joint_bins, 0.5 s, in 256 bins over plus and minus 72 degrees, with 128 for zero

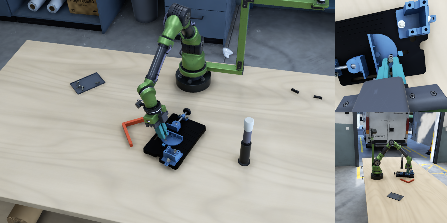R joints 2 30 -14 106 17 55 -123, 421 -34 59, 8 26 -96, 96 -29 1, 11. Camera 1487 334 1287, -68 -22 -70, -26 97 -5

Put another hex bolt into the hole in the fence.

130 128 129 129 131 126 125 0
